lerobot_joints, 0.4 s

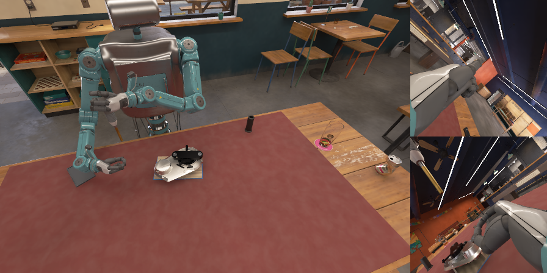R joints 17 22 -5 69 125 -68 -28, 472 -167 131, -15 99 -3, 96 16 24, 0, tips 18 41 105, 19 54 107, 6 45 63. L joints 55 -1 -55 102 8 -27 121, 458 -214 465, -11 -98 17, -99 8 -14, 0, tips 66 -95 80, 22 -39 74, 5 -41 74. Torso joints 311. Base. Camera 1105 17 850, -67 21 -71, 29 96 1
{"right_j1.pos": 16.7, "right_j2.pos": 21.8, "right_j3.pos": -5.1, "right_j4.pos": 69.1, "right_j5.pos": 125.1, "right_j6.pos": -68.0, "right_j7.pos": -27.9, "right_grip.pos": 0, "right_thumb_x.pos": 18.4, "right_thumb_y.pos": 40.7, "right_thumb_z.pos": 105.2, "right_index_x.pos": 19.0, "right_index_y.pos": 53.6, "right_index_z.pos": 106.7, "right_middle_x.pos": 6.5, "right_middle_y.pos": 44.9, "right_middle_z.pos": 62.8, "left_j1.pos": 54.8, "left_j2.pos": -1.4, "left_j3.pos": -55.1, "left_j4.pos": 102.4, "left_j5.pos": 7.9, "left_j6.pos": -27.1, "left_j7.pos": 120.9, "left_grip.pos": 0, "left_thumb_x.pos": 66.1, "left_thumb_y.pos": -94.5, "left_thumb_z.pos": 79.6, "left_index_x.pos": 21.6, "left_index_y.pos": -39.4, "left_index_z.pos": 74.0, "left_middle_x.pos": 4.6, "left_middle_y.pos": -41.0, "left_middle_z.pos": 74.2, "t1.pos": 311.5, "forward.pos": 0.0, "left.pos": 0.0, "turn_left.pos": 0.0}

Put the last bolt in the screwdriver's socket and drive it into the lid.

{"right_j1.pos": 8.8, "right_j2.pos": 18.8, "right_j3.pos": -2.5, "right_j4.pos": 78.9, "right_j5.pos": 127.1, "right_j6.pos": -55.3, "right_j7.pos": -17.8, "right_grip.pos": 0, "right_thumb_x.pos": 18.4, "right_thumb_y.pos": 44.4, "right_thumb_z.pos": 103.1, "right_index_x.pos": 19.5, "right_index_y.pos": 49.8, "right_index_z.pos": 104.7, "right_middle_x.pos": 6.5, "right_middle_y.pos": 44.5, "right_middle_z.pos": 63.2, "left_j1.pos": 56.3, "left_j2.pos": -2.0, "left_j3.pos": -56.3, "left_j4.pos": 101.1, "left_j5.pos": 4.7, "left_j6.pos": -27.6, "left_j7.pos": 124.5, "left_grip.pos": 0, "left_thumb_x.pos": 64.1, "left_thumb_y.pos": -95.6, "left_thumb_z.pos": 79.8, "left_index_x.pos": 22.5, "left_index_y.pos": -40.4, "left_index_z.pos": 68.8, "left_middle_x.pos": 4.8, "left_middle_y.pos": -42.5, "left_middle_z.pos": 68.6, "t1.pos": 311.0, "forward.pos": -0.1, "left.pos": 0.2, "turn_left.pos": 0.0}
